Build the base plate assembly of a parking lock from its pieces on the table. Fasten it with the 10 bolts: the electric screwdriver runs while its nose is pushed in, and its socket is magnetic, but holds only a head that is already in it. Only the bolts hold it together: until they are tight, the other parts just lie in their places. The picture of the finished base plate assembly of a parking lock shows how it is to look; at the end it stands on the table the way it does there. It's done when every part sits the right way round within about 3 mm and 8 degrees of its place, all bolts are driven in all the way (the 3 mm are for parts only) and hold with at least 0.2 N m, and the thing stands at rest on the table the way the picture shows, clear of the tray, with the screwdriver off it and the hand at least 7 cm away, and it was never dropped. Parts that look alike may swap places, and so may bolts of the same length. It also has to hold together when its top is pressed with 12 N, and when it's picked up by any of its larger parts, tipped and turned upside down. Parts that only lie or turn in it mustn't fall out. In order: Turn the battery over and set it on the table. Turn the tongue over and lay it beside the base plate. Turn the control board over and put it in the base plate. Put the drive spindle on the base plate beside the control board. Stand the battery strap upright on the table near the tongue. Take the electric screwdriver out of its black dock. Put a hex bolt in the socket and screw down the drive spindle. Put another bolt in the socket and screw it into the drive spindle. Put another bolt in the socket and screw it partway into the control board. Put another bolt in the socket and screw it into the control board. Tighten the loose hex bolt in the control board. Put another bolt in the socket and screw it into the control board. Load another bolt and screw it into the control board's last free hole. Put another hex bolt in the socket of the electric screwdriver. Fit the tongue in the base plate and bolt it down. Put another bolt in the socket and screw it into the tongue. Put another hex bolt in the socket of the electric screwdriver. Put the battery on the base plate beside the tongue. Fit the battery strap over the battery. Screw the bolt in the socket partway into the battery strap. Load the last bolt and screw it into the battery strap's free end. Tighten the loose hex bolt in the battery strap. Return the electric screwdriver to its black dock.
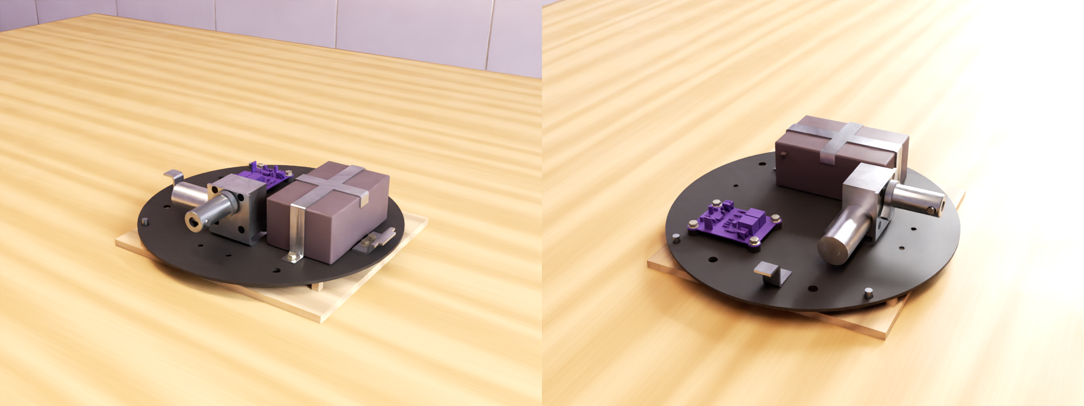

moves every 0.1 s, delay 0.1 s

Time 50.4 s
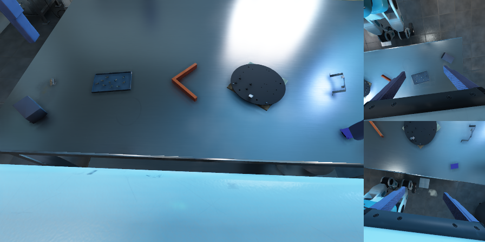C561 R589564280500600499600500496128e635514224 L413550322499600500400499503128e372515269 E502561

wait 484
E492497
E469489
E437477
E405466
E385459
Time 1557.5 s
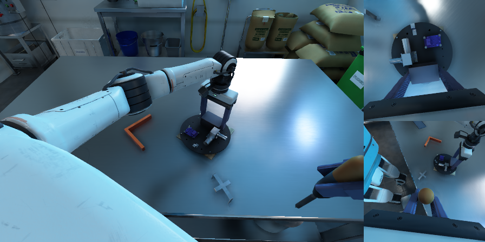C547 R567580285458587527554500584034e624524198 L530633370499600500422500563086e469561328 E533547

hold
hold
hold
hold
hold
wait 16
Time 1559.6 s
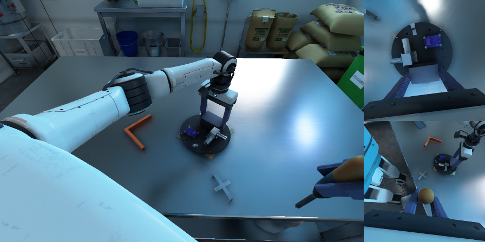C547 R567580285458587527554500584034e624524198 L530633370499600500422500563086e469561328 E533548

hold
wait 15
L500502500499500500514
L500502500499500500511
hold
hold
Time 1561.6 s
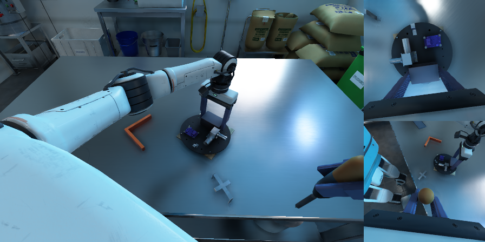C547 R567580285458587527554500584034e624524198 L530634370499600499422500563100e470560328 E533547

hold
L501497500
L501495500
L500494500
L499495500
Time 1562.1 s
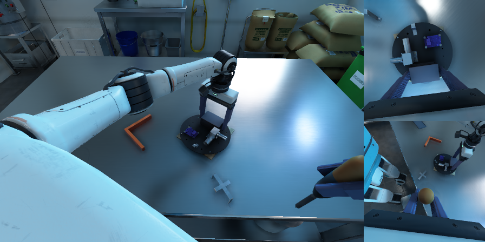C547 R567580285458587527554500584034e624524198 L530632370499600499422500563097e470560328 E533548

L500496500
hold
L500500500
hold
hold
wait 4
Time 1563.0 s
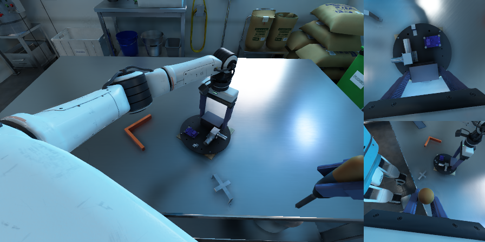C547 R567580285458587527554500584034e624524198 L530631370499600499422500563097e469559329 E533547

hold
hold
hold
hold
hold
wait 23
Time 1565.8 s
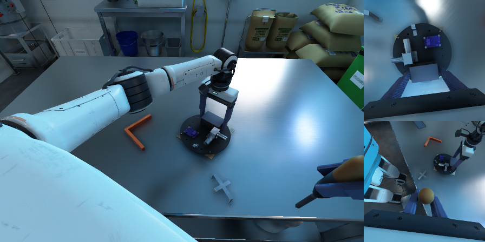C547 R567580285458587527554500584034e624524198 L530631370499600499422500563097e469559329 E533548

hold
hold
hold
hold
hold
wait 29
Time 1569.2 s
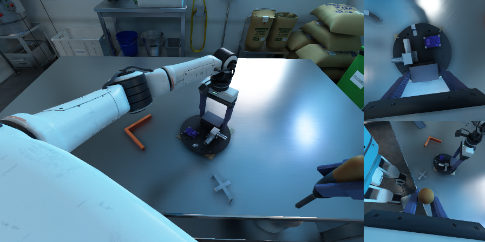C547 R567580285458587527554500584034e624524198 L530631370499600499422500563097e469559329 E533548

hold
hold
hold
hold
hold
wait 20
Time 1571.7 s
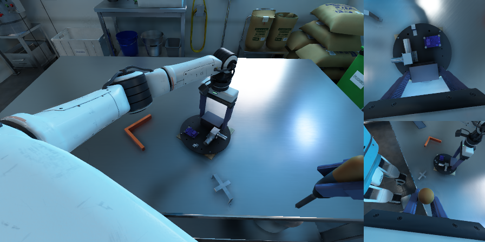C547 R567580285458587527554500584034e624524198 L530631370499600499422500563097e469559329 E533548

hold
hold
hold
hold
hold
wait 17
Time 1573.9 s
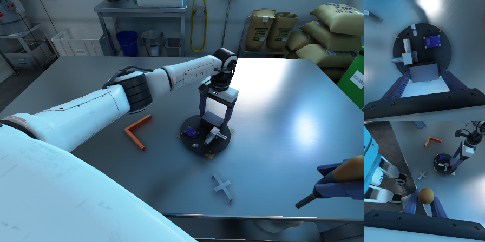C547 R567580285458587527554500584034e624524198 L530631370499600499422500563097e469559329 E533547

hold
hold
hold
hold
hold
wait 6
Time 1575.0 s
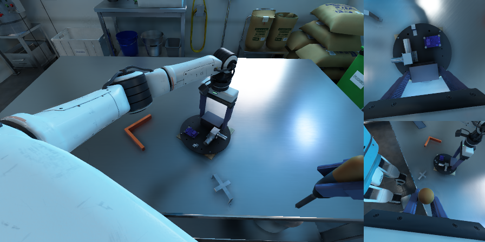C547 R567580285458587527554500584034e624524198 L530631370499600499422500563097e469559329 E533548

hold
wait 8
L500499500
L500496500
L499492500
L499487499
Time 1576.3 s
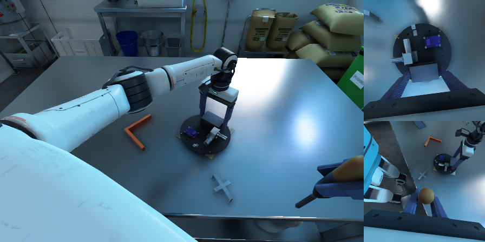C547 R567580285458587527554500584034e624524198 L530631370499600499422500563097e469559329 E533548

L500482497500501500507
L500481491500502500500e492500503
L500483482500503500500
L500489470500505500500
L499494462500506500500
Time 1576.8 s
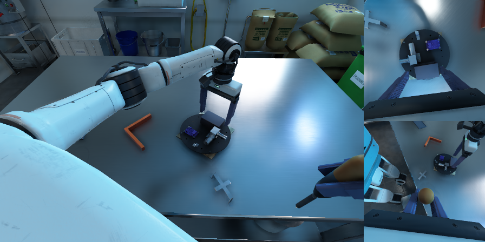C547 R567580285458587527554500584034e624524198 L530621366500600499424500565104e465558330 E533548

L499497457500507500500
L500498454499508500500
L498498453499509500500e490502500
L497499452499509501500
L498499451499508501500
